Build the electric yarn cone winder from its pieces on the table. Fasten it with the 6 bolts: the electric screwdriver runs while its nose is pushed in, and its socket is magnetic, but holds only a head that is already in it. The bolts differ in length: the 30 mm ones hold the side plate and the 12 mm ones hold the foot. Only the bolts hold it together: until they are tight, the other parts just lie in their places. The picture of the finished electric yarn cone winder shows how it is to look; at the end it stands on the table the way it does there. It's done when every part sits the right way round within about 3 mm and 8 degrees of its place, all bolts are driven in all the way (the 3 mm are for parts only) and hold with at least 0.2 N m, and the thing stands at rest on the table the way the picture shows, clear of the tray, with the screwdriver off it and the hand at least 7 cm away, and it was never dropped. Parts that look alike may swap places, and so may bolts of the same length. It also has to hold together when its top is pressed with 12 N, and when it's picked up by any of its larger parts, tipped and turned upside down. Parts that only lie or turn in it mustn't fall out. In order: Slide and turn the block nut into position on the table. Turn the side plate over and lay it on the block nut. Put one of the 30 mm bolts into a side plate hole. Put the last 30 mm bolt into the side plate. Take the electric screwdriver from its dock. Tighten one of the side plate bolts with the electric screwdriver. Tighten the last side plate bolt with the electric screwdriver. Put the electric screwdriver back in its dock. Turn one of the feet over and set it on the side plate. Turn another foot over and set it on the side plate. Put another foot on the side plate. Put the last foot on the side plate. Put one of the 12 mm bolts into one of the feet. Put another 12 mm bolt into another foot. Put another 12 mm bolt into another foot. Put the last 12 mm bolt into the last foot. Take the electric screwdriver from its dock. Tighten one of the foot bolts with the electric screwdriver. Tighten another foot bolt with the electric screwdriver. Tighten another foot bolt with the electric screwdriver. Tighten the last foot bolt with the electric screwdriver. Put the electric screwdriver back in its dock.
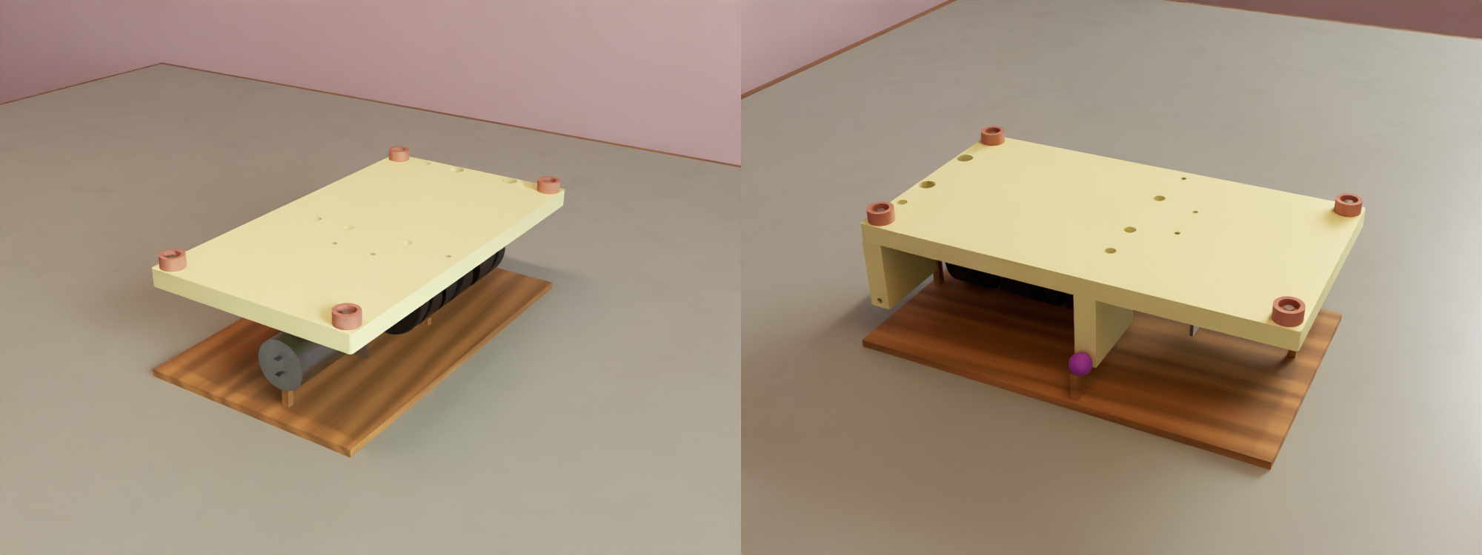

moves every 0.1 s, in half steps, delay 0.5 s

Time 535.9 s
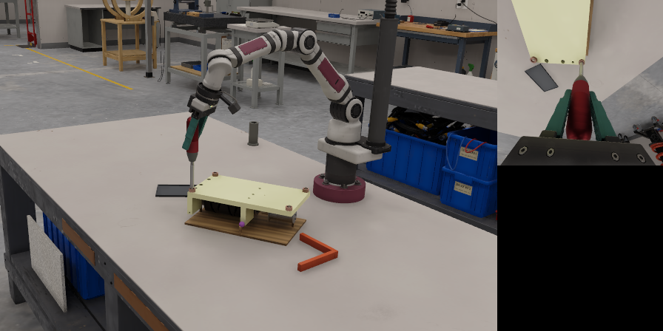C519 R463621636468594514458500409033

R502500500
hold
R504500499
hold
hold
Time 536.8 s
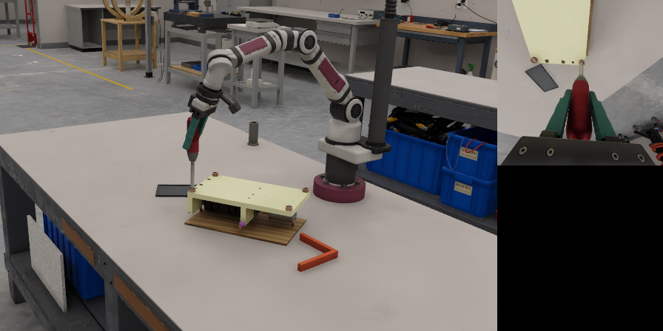C519 R464621636469594514458500409033

hold
R502504500
R502506500
R500506500
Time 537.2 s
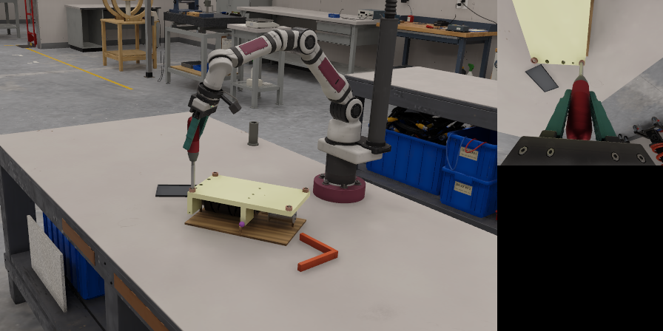C519 R464621636469594515458500409033

R500506500
R502506500
R502508500
hold
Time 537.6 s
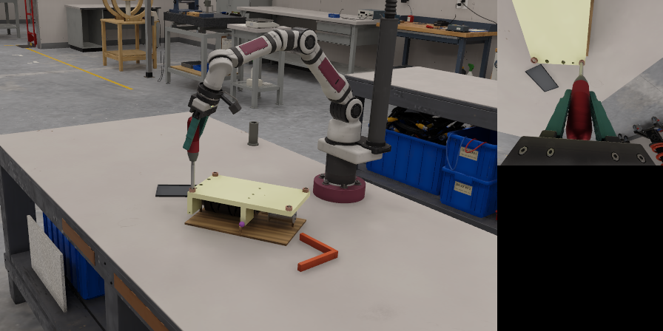C519 R464621636468594515458500409033

hold
hold
hold
R504508501
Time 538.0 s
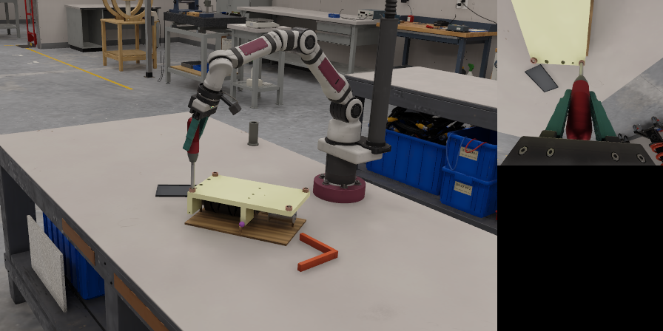C519 R464621636468594514458499409033

R500508500
hold
hold
hold
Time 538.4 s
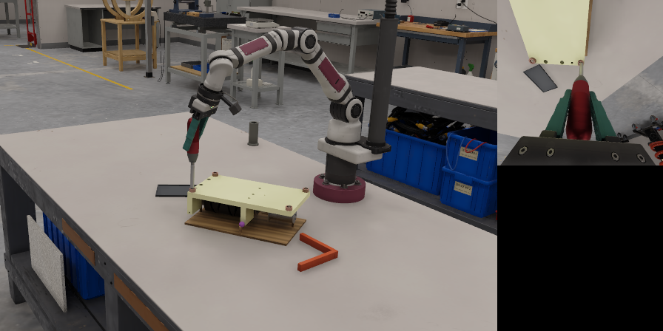C519 R464621636468594514458499409033

hold
R502506500
hold
hold
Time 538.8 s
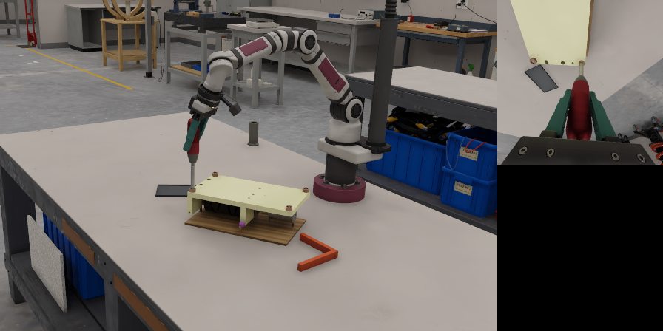C519 R464622636468594514458500409033

hold
hold
hold
R500506500
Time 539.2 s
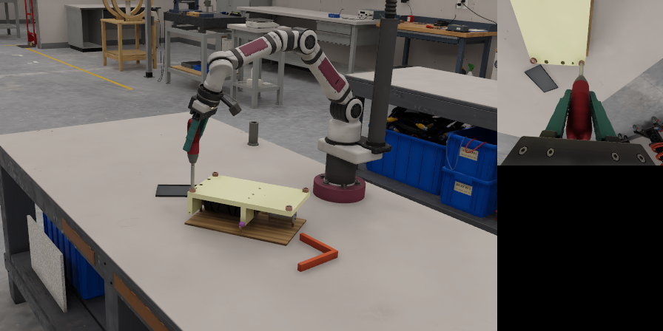C519 R464622636468594514458500409033

hold
R502508500
hold
hold
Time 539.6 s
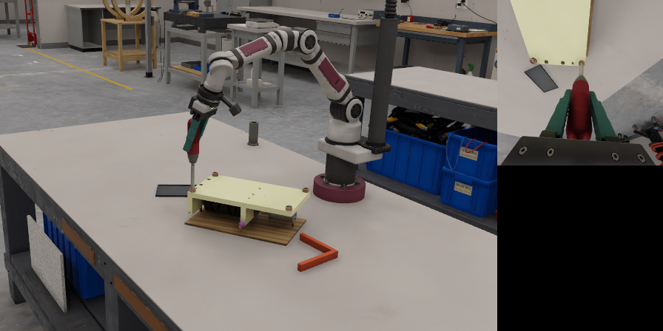C519 R464622636468594514458500409033

hold
hold
hold
R500508500
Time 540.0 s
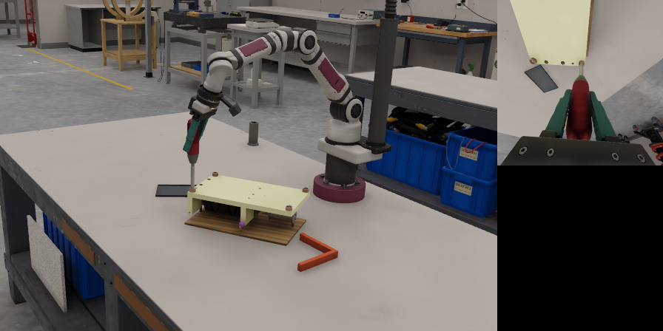C519 R464622636468594514458500409033

hold
hold
hold
R502506500
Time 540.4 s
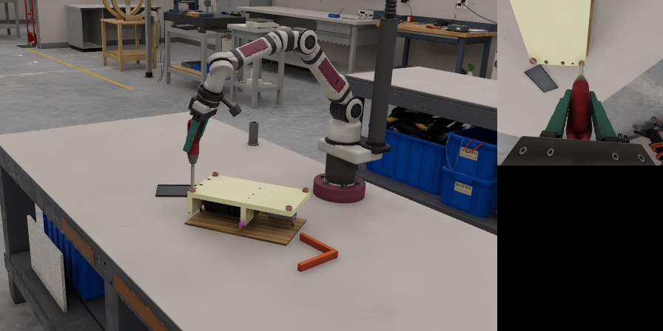C519 R464622636468594515458500409033

hold
hold
R502508500
hold
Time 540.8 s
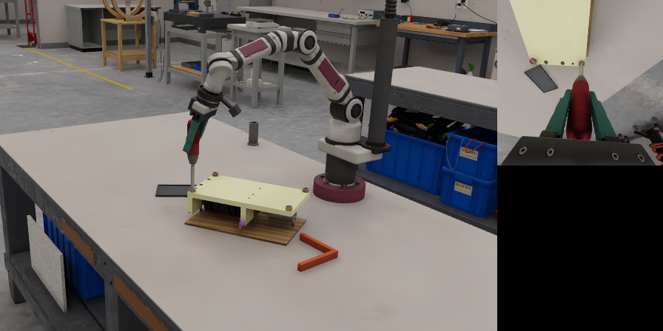C519 R464623636468594515458500409033

hold
hold
hold
hold
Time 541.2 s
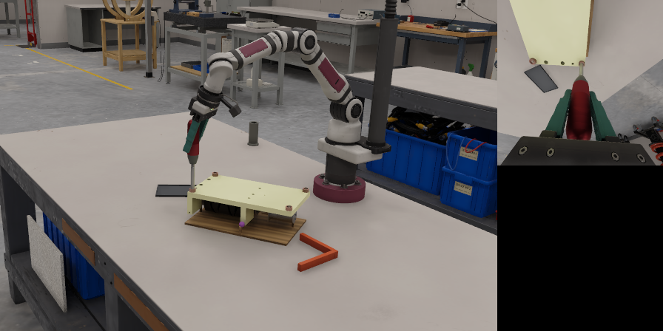C519 R464623636468594515458500409033

hold
hold
hold
hold
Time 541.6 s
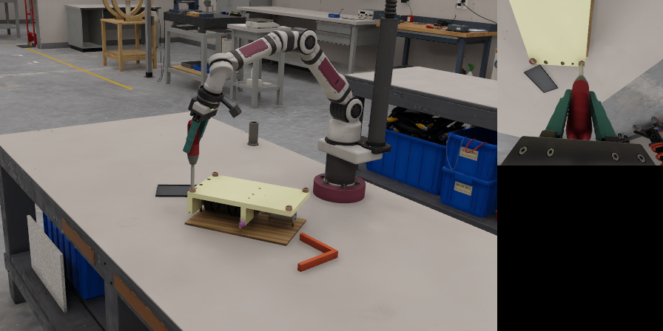C519 R464623636468594515458500409033

R500508500
hold
R502506500
hold
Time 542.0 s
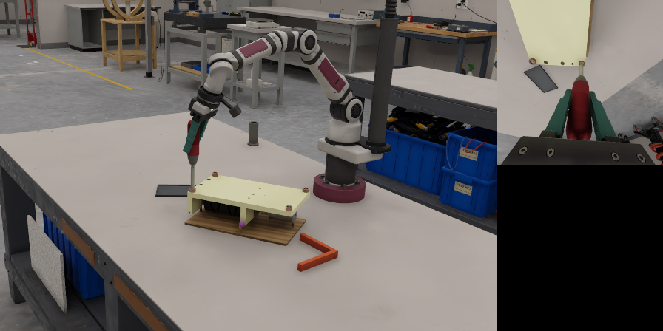C519 R464623636468594515458500409033

hold
hold
R500508500
hold
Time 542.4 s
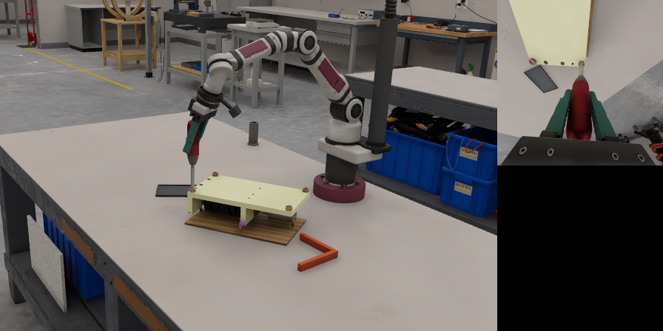C519 R464623636468594515458500409033

hold
hold
hold
R502508500
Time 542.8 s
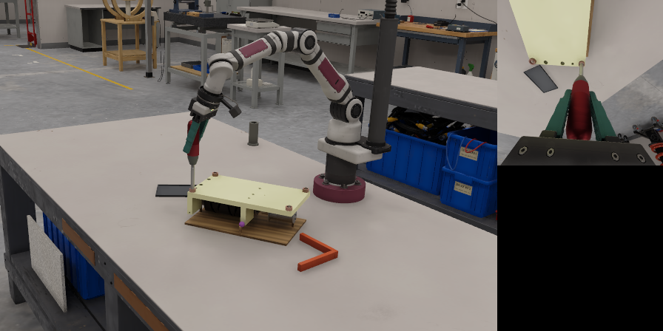C519 R464623636468594514459500409033

hold
hold
hold
hold
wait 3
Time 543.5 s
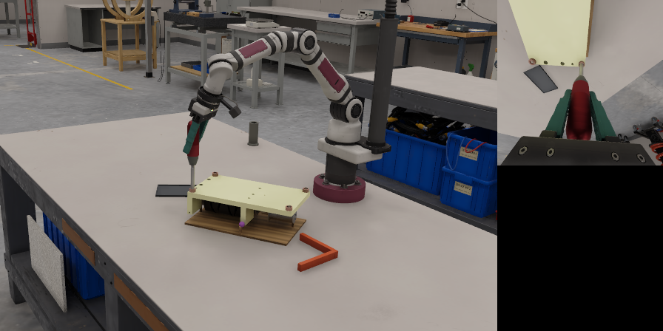C519 R464623636468594515458500409033

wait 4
R502498500
R507488497
R518482489
R534476478
R555478463
R565484457
R578488453
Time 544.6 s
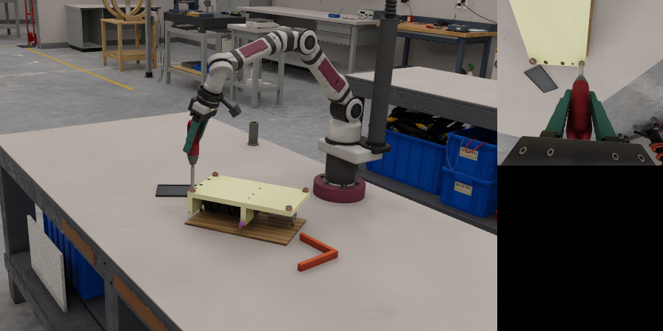C519 R464623636468593515458500409033

R588492453
R593494456
R595496458
R596498462
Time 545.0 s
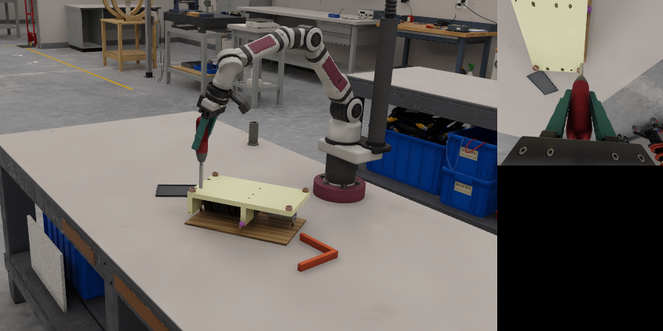C519 R473619630469594515458500409033

R599498467
R600496473
R602496478
R597494483
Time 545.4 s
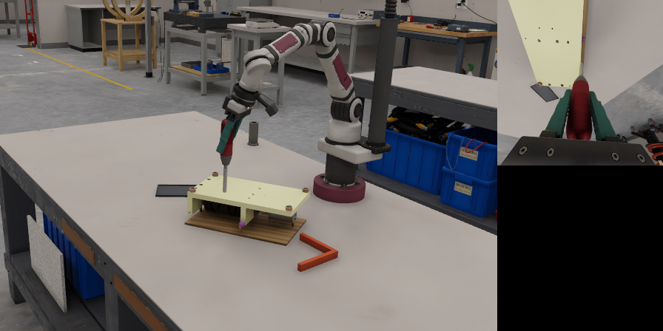C519 R494618619468594515458500409033

R590494488
R579496492
R564496495
R537496497
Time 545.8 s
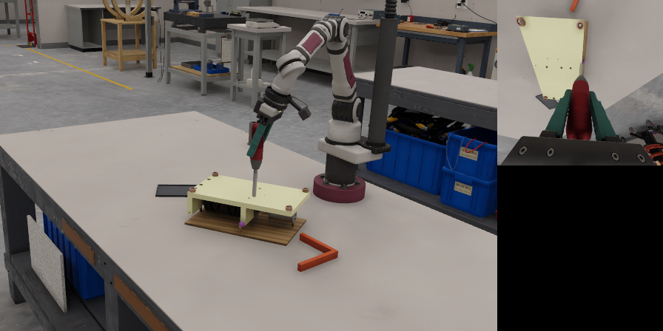C519 R512618615468594515458500409033

hold
hold
hold
hold
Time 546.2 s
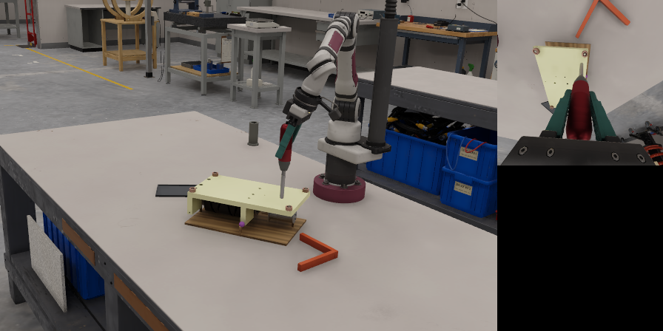C519 R528617613468594515458500409033

hold
hold
hold
hold
hold
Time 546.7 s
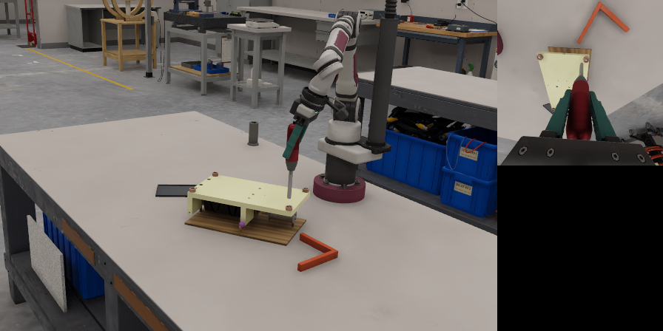C519 R530617612469594515458500409033

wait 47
R502500498
R503504492
R503508484
R503512484
R502514486
R501508492
hold
hold
hold
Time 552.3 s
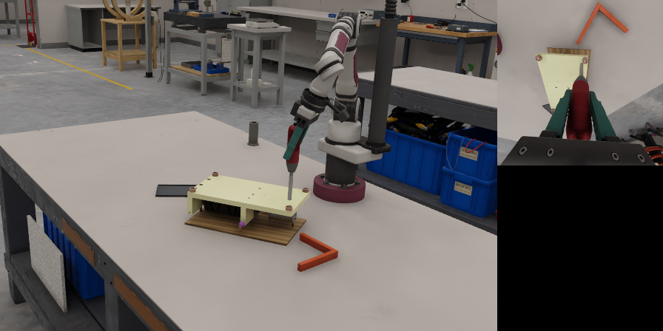C519 R530618610469594515458500409033

hold
hold
R500500498
R499500496
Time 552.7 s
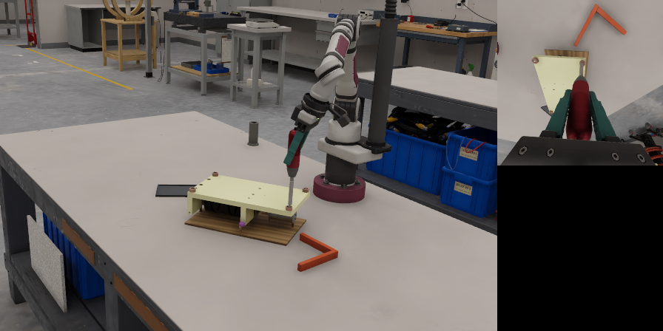C519 R531620609469594515458500409033

hold
hold
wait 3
R502500500
R502504500
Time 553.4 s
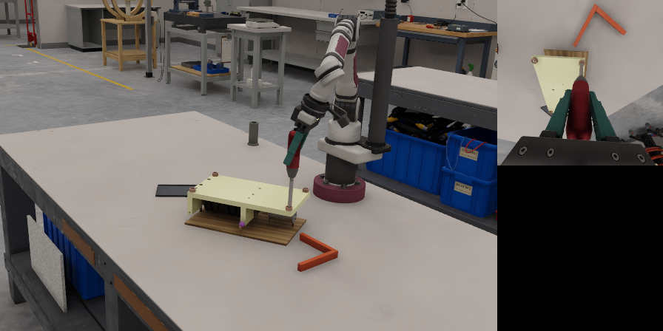C519 R530620609469594515458500409033

R500508500
R500510500
hold
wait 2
R502508500
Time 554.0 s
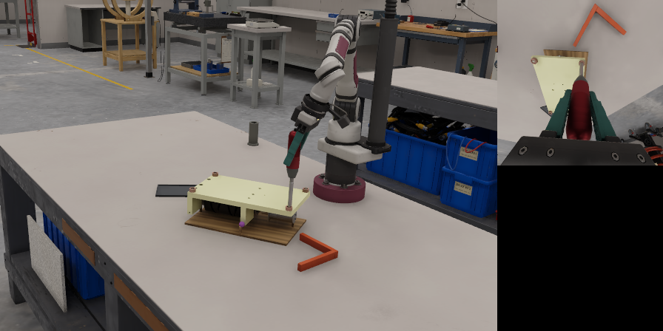C519 R531621609468594515458500409033

R498506500498500500500
hold
R498506500
hold
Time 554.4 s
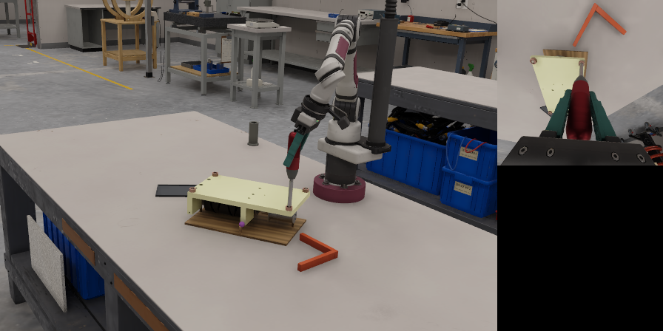C519 R531621609469594515458501409033

hold
hold
hold
hold
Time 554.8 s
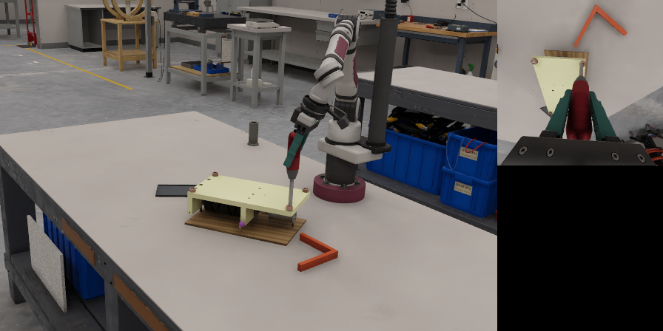C519 R531622609469594515458500409033

R500506500
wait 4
R500504500
R500498500
R498492502
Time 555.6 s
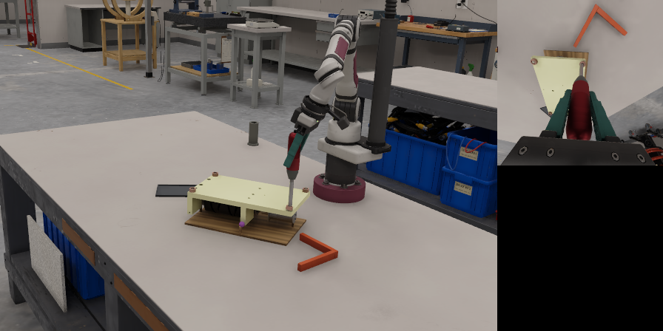C519 R531622609469594515458500409033

R497488504
R499486508
R500482512
R499482514
R499486514
R500492512
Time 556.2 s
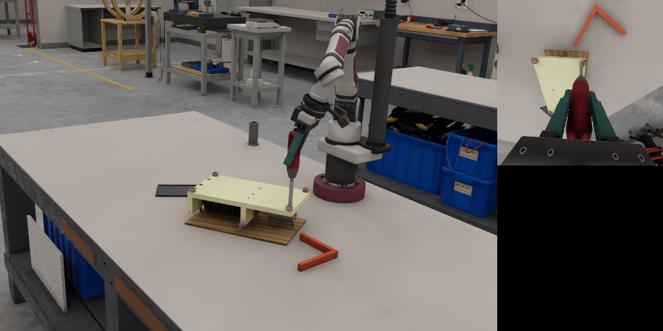C519 R530620609469594514458500409033

R501496508
hold
R500498500
hold
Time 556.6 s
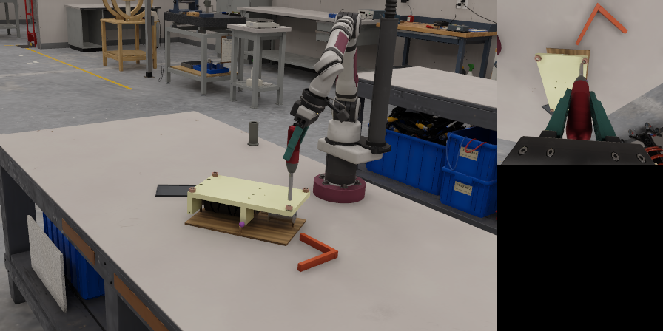C519 R530617612469594514458500409033

hold
hold
hold
hold
hold
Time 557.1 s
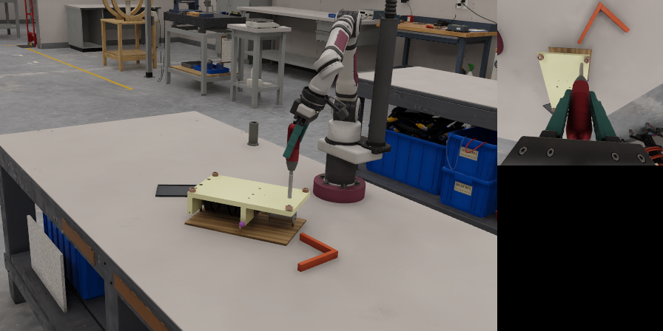C519 R530617613469594514458500409033

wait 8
R501502492
R501506484
R501510482
R501514484
R500510490
hold
hold
hold
